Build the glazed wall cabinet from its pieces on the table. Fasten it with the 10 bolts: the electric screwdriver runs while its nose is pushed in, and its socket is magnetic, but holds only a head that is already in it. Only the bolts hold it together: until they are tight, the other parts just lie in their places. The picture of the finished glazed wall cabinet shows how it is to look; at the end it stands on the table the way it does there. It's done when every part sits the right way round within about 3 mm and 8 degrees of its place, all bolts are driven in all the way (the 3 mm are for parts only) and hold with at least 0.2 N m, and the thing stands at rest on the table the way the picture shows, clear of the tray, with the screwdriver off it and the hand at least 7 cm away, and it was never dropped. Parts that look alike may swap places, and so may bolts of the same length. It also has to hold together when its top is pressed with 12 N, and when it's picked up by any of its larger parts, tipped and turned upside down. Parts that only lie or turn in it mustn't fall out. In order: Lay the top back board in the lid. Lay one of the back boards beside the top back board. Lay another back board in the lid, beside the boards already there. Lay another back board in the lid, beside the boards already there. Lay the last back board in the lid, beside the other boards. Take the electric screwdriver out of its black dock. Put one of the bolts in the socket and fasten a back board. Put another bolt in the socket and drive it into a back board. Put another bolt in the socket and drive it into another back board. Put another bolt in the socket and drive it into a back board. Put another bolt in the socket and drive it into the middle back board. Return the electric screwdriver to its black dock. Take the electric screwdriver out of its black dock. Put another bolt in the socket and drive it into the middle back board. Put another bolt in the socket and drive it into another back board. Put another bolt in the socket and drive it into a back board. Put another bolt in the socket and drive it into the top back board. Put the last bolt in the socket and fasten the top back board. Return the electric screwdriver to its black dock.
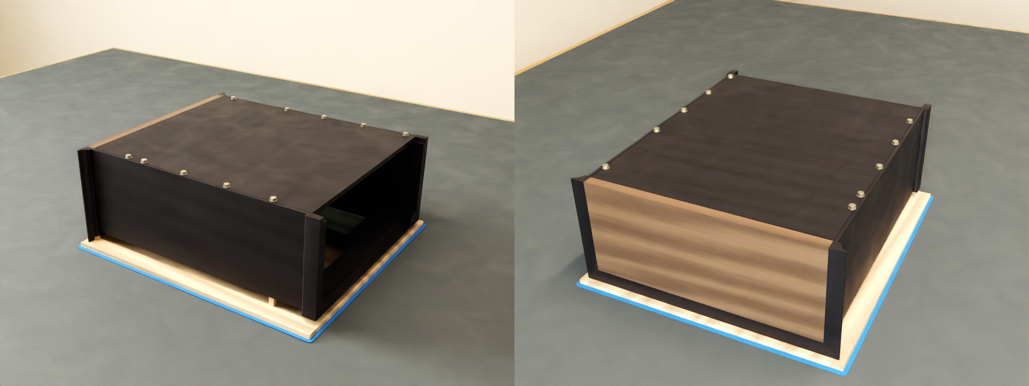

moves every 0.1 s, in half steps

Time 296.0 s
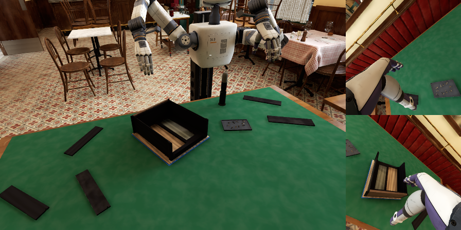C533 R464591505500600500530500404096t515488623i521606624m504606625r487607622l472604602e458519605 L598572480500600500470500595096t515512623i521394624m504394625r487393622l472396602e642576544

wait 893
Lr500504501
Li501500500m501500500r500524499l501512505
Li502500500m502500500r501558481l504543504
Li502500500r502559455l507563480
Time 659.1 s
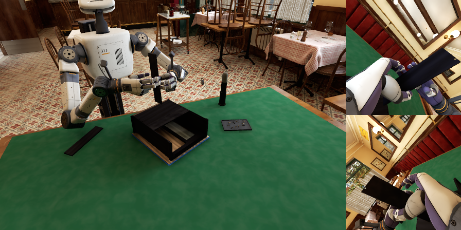C533 R473586461577500564564500423070t515505624i524589625m506589625r490540566l479539559e363644470 L478596465424500435435507576048t515486624i524423625m506423626r490457556l478458551e507634589

R468500476 L528502523501500496500
R450500458499500502500 L535508517508498488500
R440502448497500503500 L529514501517498478500i498511498e533456510
R440504448489500509500 L522520488523498473500t503477496
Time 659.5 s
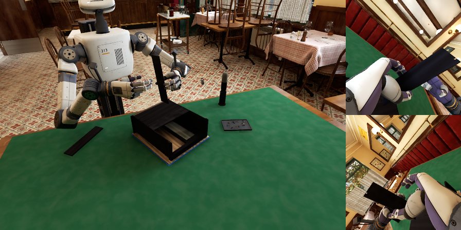C533 R463586453577502564564500423070t515505624i524589625m506589625r490540566l479539559e355642467 L484598467426513434435508575048t515486624i524423625m506423626r490457556l478458551e512628593

R445506454481502515500 L522522484525498472500
R453504463473502521500 L520522481525498472500
R457506468470502522500 L520520481525498472500t501476496m500511497
R458508466468502522500 L518522481526498470500
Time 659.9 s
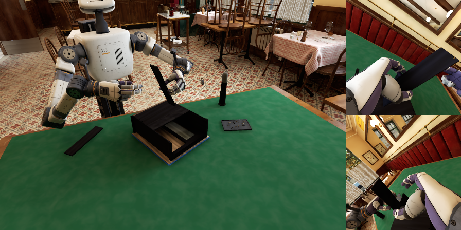C533 R454588445576524560563494423070t515505624i524589625m506589625r490540566l479539559e346635461 L489603464431538438435507576048t516486624i523423625m506423625r490457556l478458551e516621589

R458510466468502522500 L517522480526498470500
R457510468466502521500 L517522480525496472500i500511498
R457510470466502521500 L518522481525496472500
R457510470466502521500 L518522481526498470500
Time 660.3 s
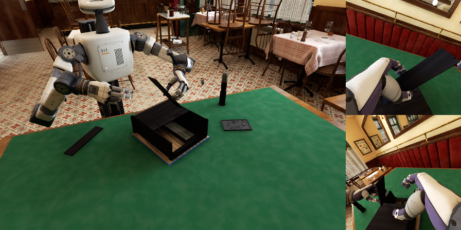C533 R445591438572548551563486424070t515505624i524589625m506589625r490540566l479539559e337628457 L493609460442561445435507576048t515486624i524423625m506423625r490457556l478458551e518615582

R457510470466504521500 L517522480526498470500
R457510468466504521500 L517522480525498472500
R457510468467504519500 L517522480525496472500
R457510468465502519500 L516522482525498472500
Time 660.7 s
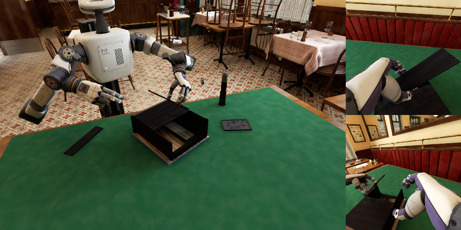C533 R436594431565567535564477427070t515505624i524589625m506589625r490540566l479539559e329621455 L497614456457579457435506576048t515486624i524423625m506423625r490457556l478458551e519609573

R455512470465502519500 L517524480527498473500
R454512471466504517500 L517524480527498473500
R457512470466504517500 L515524479525496472500
R459512471464504516500 L515524479526496470500e490466451
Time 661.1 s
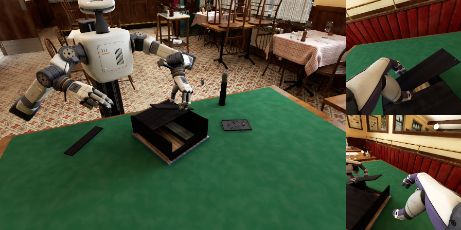C533 R427597425557581516566467432070t515505624i524589625m506589625r490540566l479539559e321616455 L500620453474592472435504576048t515486624i524423625m506423625r490457556l478458551e518603564

R457512468464504516500 L517524480527498473500
R457514470464504516500 L517524480527498473500
R457514470464504514500 L515526479527498473500
R457516468464504514500 L513528477525498472500
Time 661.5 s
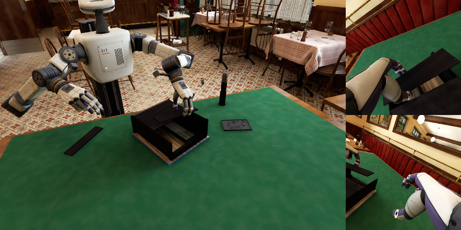C533 R418600417548587493568458440070t515505624i524589625m506589625r490540566l479539559e313612458 L505625450492599490434502575048t515486624i524423625m506423625r490457556l478458551e514597553

R459516469465504512500 L513532479525498474500
R465514472467502511500 L510536486516498482500
R467512477470502510500 L506538494507498490500
R479506485479502506500 L504528499
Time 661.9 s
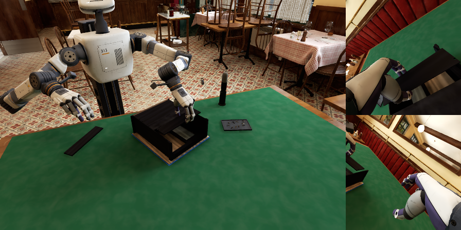C533 R411603411541587473570451449070t515505624i524589625m506589625r490540566l479539559e305609462 L507632447503600500434502575048t515486624i524423625m506423625r490457556l478458551e510596546

hold
L500502500
hold
hold
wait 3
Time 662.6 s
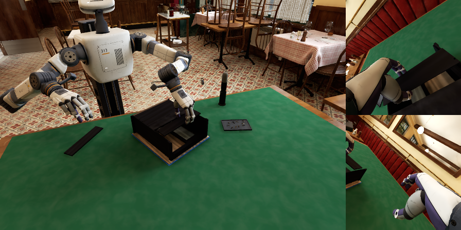C533 R410603411541587471570450449070t515505624i524589625m506589625r490540566l479539559e304609463 L507633447503600500434502575048t515486624i524423625m506423625r490457556l478458551e510597546

hold
hold
hold
hold
hold
Lt501476496
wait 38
L502502501
L502508501501500502500
L504512501
L504512501
